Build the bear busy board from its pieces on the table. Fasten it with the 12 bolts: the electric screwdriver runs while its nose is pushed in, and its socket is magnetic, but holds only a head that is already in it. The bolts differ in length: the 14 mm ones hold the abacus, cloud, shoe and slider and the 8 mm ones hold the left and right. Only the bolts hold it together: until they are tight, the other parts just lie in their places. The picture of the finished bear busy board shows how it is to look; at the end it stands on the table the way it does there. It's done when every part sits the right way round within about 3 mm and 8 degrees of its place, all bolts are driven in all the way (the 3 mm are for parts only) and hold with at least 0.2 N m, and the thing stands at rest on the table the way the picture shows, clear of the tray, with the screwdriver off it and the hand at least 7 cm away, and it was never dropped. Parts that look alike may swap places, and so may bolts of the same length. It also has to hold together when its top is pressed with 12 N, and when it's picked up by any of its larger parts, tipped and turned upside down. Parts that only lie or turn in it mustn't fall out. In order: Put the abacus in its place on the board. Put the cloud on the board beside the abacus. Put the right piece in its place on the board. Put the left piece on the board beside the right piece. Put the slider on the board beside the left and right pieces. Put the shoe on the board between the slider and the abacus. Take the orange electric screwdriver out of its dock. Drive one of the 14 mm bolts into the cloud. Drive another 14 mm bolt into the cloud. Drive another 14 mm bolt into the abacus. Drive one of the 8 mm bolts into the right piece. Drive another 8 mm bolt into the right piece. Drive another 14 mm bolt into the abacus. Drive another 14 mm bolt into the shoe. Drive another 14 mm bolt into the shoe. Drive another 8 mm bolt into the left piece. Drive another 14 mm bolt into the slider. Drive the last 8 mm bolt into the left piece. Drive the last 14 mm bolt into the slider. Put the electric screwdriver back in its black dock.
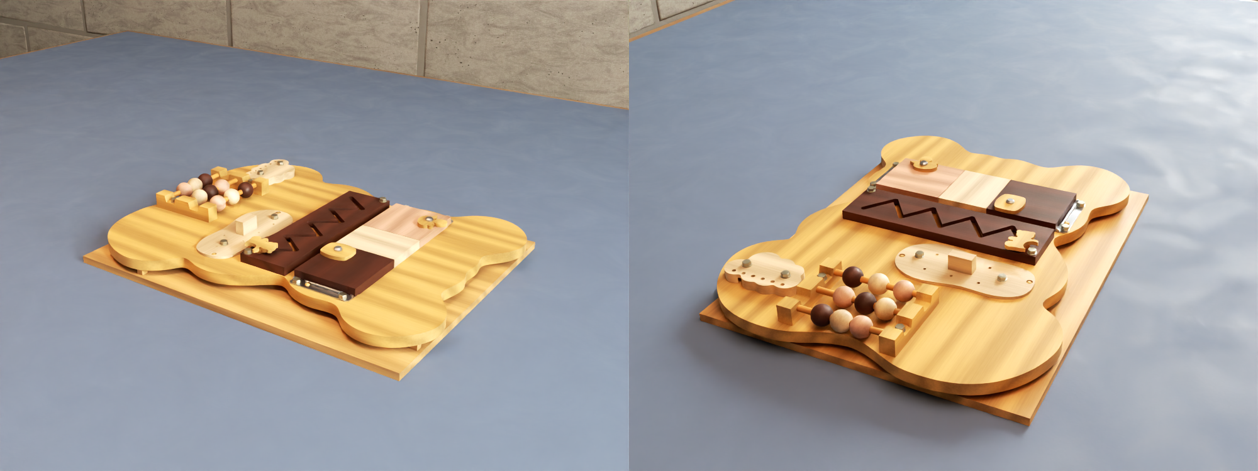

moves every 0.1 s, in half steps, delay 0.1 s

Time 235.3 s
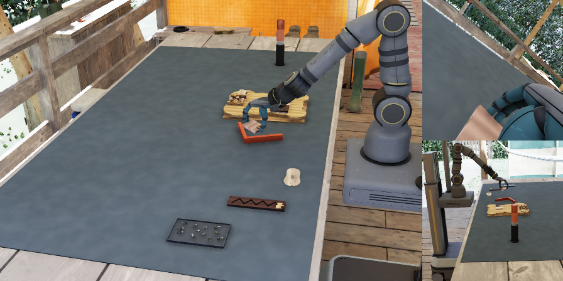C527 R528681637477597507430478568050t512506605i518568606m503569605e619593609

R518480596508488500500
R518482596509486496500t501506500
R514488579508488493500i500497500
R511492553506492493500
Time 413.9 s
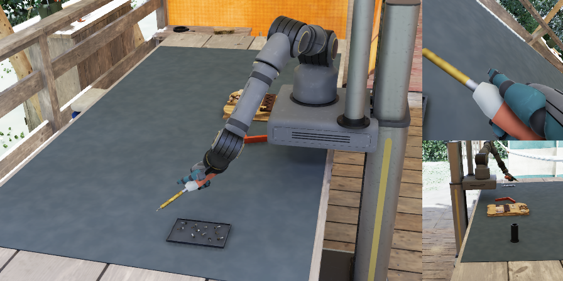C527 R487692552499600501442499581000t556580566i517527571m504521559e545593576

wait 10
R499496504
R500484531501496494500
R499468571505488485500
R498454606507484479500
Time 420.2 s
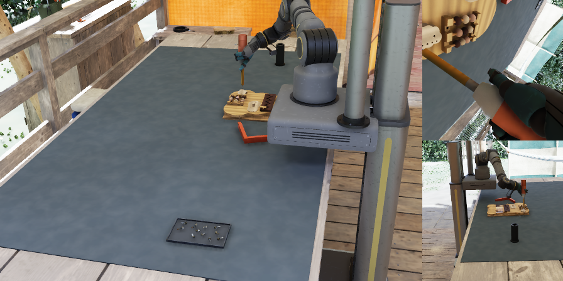C527 R515664755416537539462510408000t556580566i517527570m504521559e567603693

hold
hold
hold
hold
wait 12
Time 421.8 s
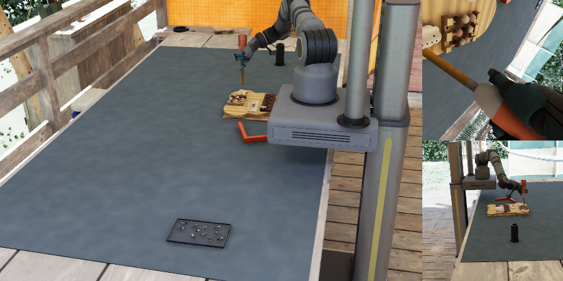C527 R515664755416537539462510408000t556580566i517527570m504521559e567603693

hold
hold
hold
hold
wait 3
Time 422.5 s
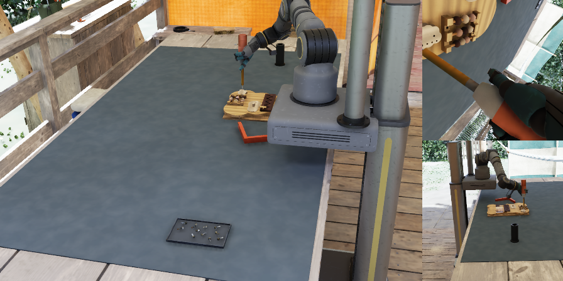C527 R515664755416537539462510408000t556580566i517527570m504521559e567603693

hold
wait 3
R500502498500500498500
R500506498501500496500
R498508498
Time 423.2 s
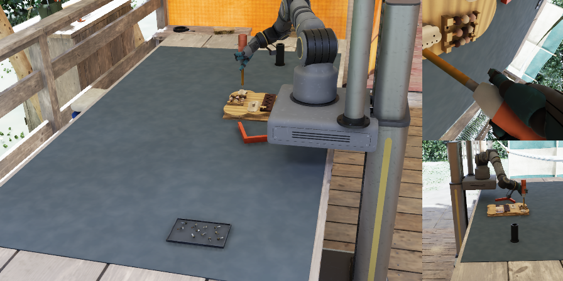C527 R515664755416537539462510408000t556580566i517527570m504521559e567603693

R498510500
R498510500
R500512498
R500512498
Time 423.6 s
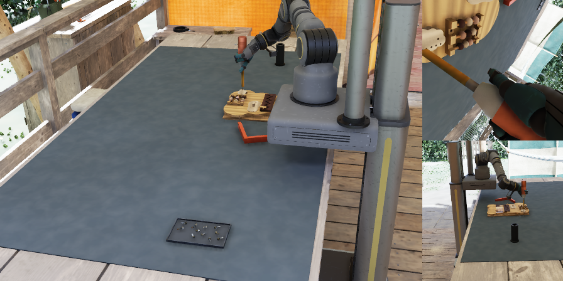C527 R515667755416538539462511408000t556580566i517527570m504521559e566604693

R500498498i501499492
hold
hold
hold
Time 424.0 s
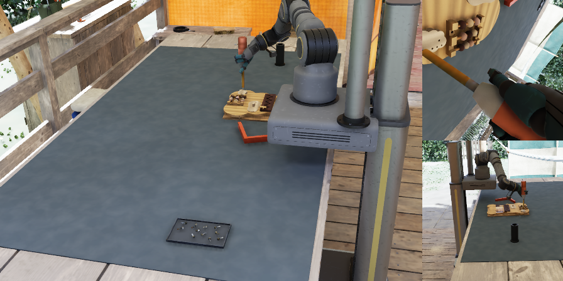C527 R515667755416539539462511408000t557580566i517527570m504521559e566604693

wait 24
R500502500
R498504500
R498506500
hold
R498506500
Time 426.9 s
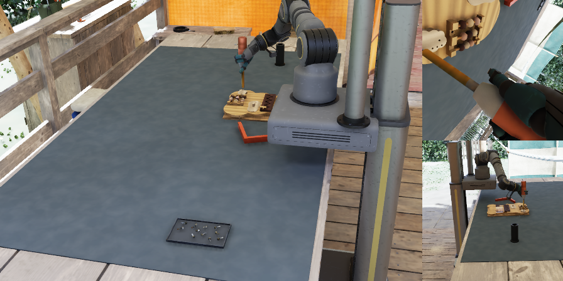C527 R515667755416539539462511408000t556580566i517527570m504521558e566605693

hold
R496506499
hold
hold
R498506500
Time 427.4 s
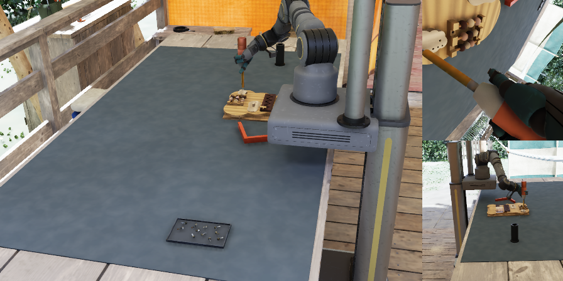C527 R515667755416539539463511408000t556580566i517527570m504521558e566605693

R500500500
hold
R500498498
hold
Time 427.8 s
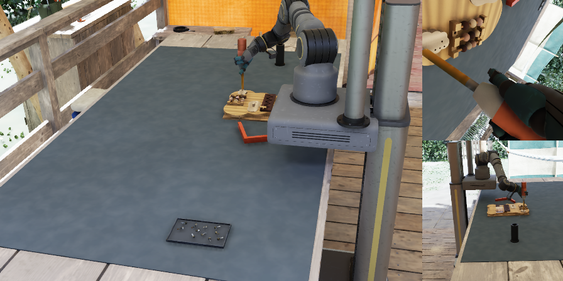C527 R515668755416539539462511408000t557580566i517527570m504521559e566606693

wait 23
R500500500
R500506500
hold
hold
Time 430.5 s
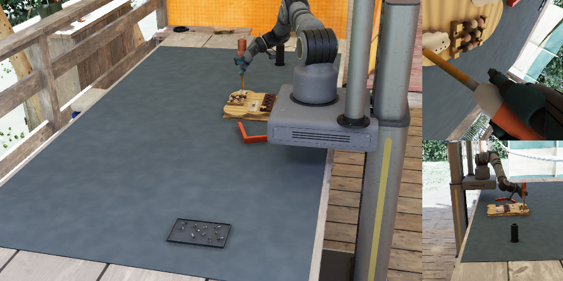C527 R515669755416538539462511408000t557580566i517527570m504521559e566606693

R498504500
hold
hold
R500504498
hold
hold
hold
hold
hold
R498504500
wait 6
R500506500
hold
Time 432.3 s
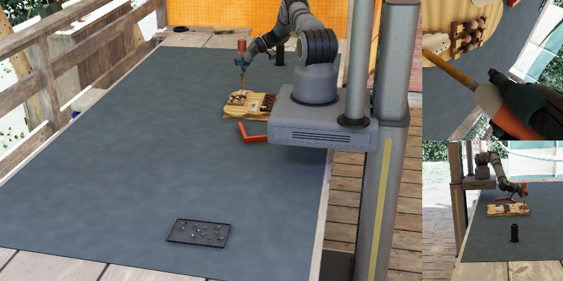C527 R515669755416539539462511408000t557580566i517527570m504521558e566606693

hold
hold
hold
hold
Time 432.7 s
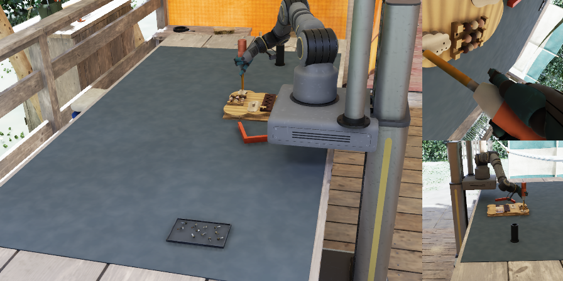C527 R515670755416539539462511408000t556580566i517527570m504521558e566606693

R498506500
hold
hold
hold
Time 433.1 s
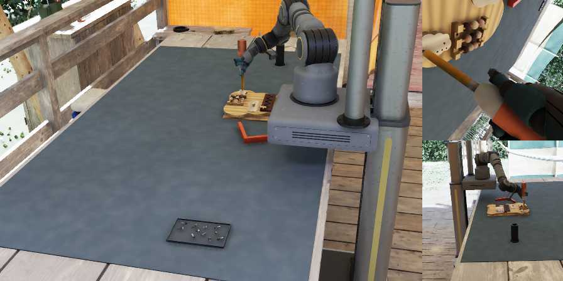C527 R515670755416539539462511408000t556580566i517527570m504521558e566607693

R500506498
hold
hold
hold
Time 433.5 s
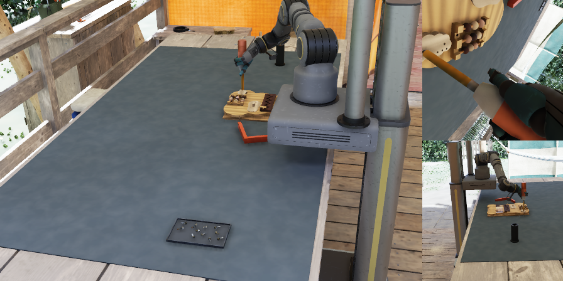C527 R515670755416539539462511408000t556580566i517527570m504521558e566607693

hold
R498506500
hold
hold
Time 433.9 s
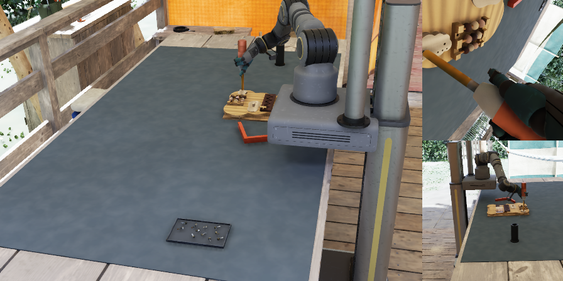C527 R515670755416539539462511408000t556580566i517527570m504521558e566607693

hold
R500506500
hold
hold
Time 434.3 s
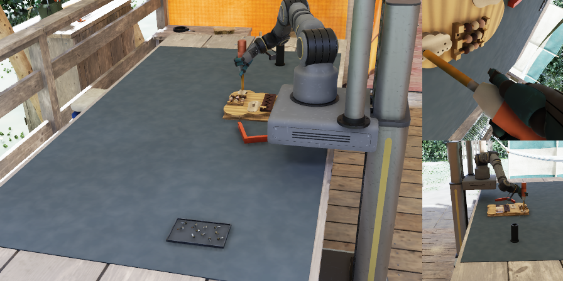C527 R515670755416539539463511408000t556580566i517527570m504521558e566607693

hold
hold
hold
hold
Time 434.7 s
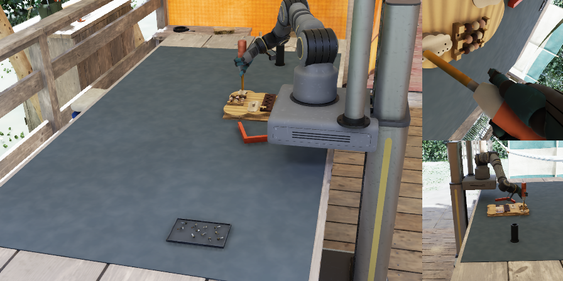C527 R515670755416539539462511408000t556580566i517527570m504521558e566607694

hold
R498506500
hold
hold
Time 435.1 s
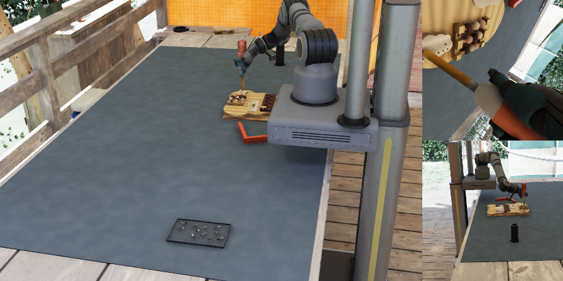C527 R515670755416539539462511408000t556580566i517527570m504521558e566607694

hold
hold
hold
R500506500
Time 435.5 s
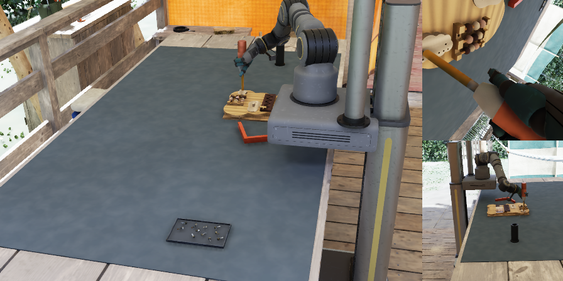C527 R515670755416539539462511408000t556580566i517527570m504521558e566607694

hold
hold
hold
hold
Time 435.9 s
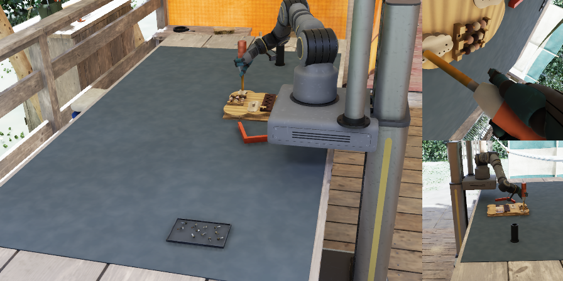C527 R515671755416539539462511408000t556580566i517527570m504521558e566607694

hold
hold
hold
hold
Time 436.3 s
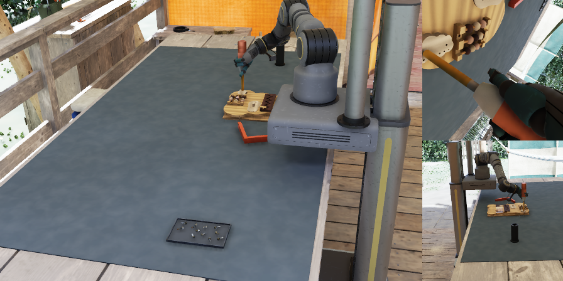C527 R515671755416539539462511408000t556580566i517527570m504521558e566607694

R498506500
hold
hold
Ri500498491
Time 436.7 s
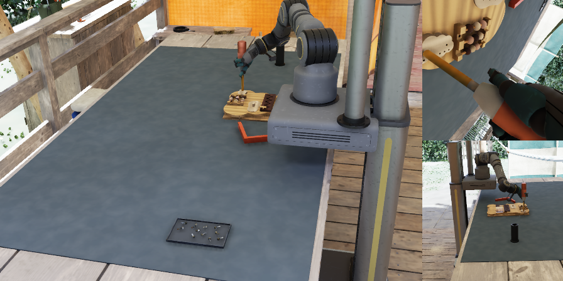C527 R515671755416539538463511408000t556580566i517528571m504521559e566608694

R500506500
hold
hold
hold
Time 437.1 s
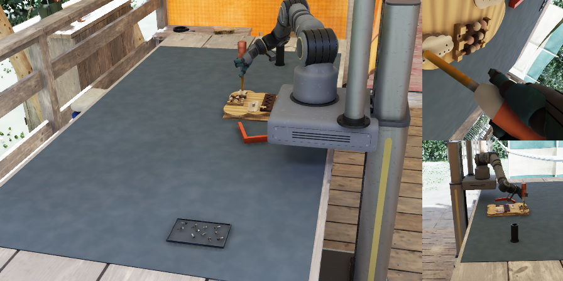C527 R515671755416539539463511408000t556580566i517527570m504521558e566608694

hold
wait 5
R500504500
R500502500500498500500
R498498500500496500500
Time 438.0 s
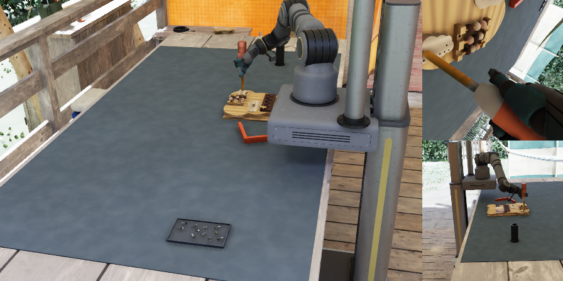C527 R515671755416539539462511408000t556580566i517527570m504521558e566608694

R498496498500496500500
R498494498
R500492500
R500488500
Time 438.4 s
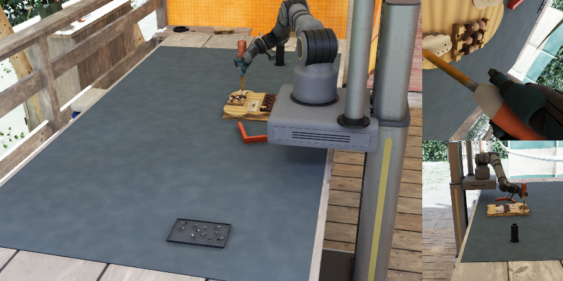C527 R515670754416539537464511407000t556580566i517527570m504521558e566608694

R500484500500498500500
R500484498
R500490498
R500492498
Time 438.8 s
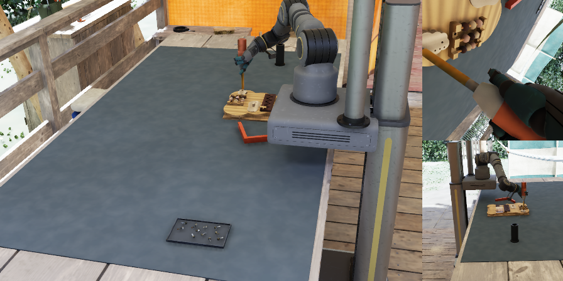C527 R515668755415539536465511407000t556580566i517527570m504521558e566607694

R500494500
hold
hold
hold
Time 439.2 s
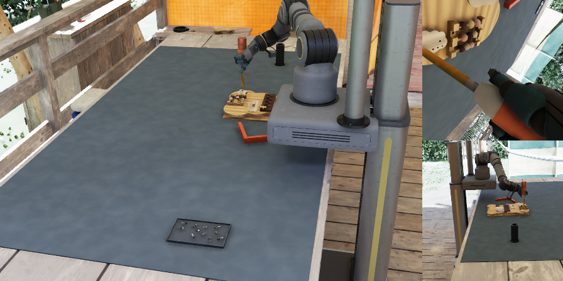C527 R515668755415539536465511407000t556580566i517527570m504521558e566607693

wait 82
R495494493500500498500
R483482474502502492500
R468474450503504484500
R452476420507504477500
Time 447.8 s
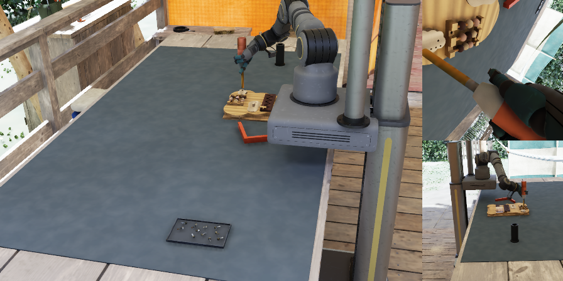C527 R514667753416539537465511407000t556580566i517527570m504521558e565604693

R443486402508506471500
R438492389509506469500
R439494385507506469500
R440496381507506469500
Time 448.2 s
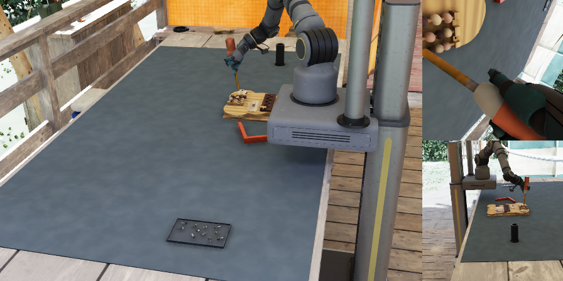C527 R504664738424550543463522410000t556580566i517527570m504521558e557583682

R440500379506506471500e478428420
R442504379508506473500
R444508380507508475500
R446510380507508479500
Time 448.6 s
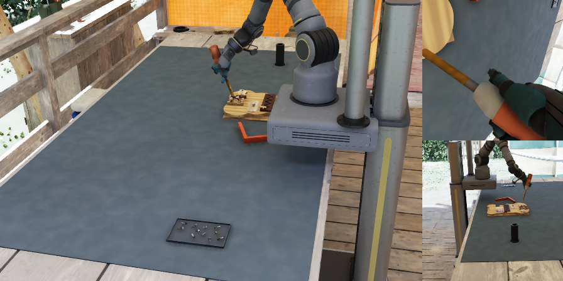C527 R494665716436560548464533413000t556580566i517527570m504521558e552569668

R450510379506506481500
R454510380503506484500
R456508380503506486500
R460506381502506490500
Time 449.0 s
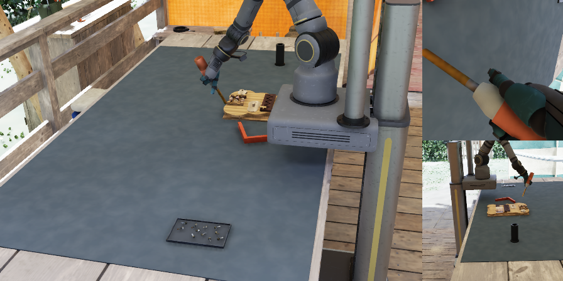C527 R485667695446564554465541416000t556580566i517527570m504521558e549563656

R462506381503506495500
R468506381
R472504382500504500500
R475502380500504502500
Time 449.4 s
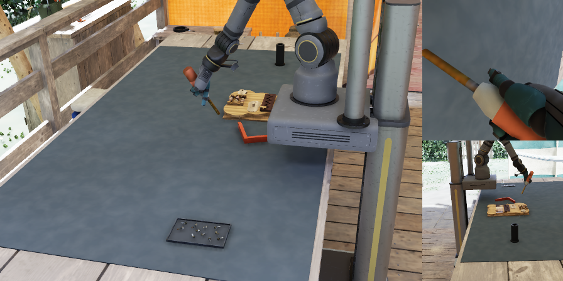C527 R477668673451565557463544418000t556580566i517527570m504521558e548560648

R477500380497506503500
R480498381496506507500
R484496384496506509500
R486494384497504512500
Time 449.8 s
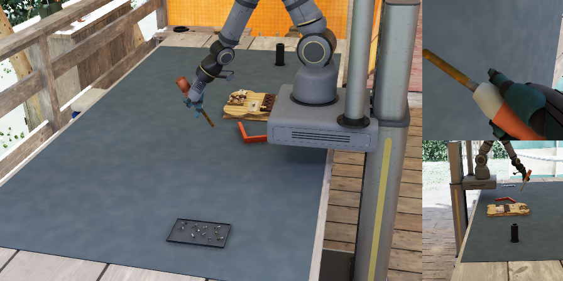C527 R473669652451565558460543419000t556580566i517527570m504521558e545559637

R488492383496504511500
R490492383495506513500
R492492384495506515500
R492492384495506515500
